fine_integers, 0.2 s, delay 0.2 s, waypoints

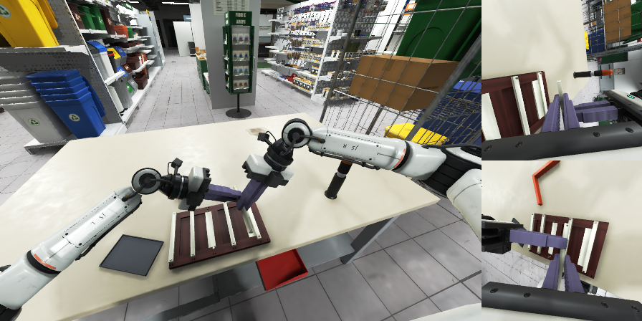R 441 -114 128, 0 48 -88, 1 -88 -48, 12. L 482 -105 124, -1 -87 -50, 0 -50 87, 8. Base. Head -16 38. Camera 153 -24 534, 76 -22 -61, -28 -96 0
44079,-11434,12790,-26382,-121,-72,1190,48198,-10468,12365,20889,-80,-55,846,0,0,0,-2787,6622

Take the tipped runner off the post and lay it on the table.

44101,-11477,12850,-26381,-113,-114,39,48239,-10470,12419,20938,-90,-88,3044,3,-10,-2,-2687,6622
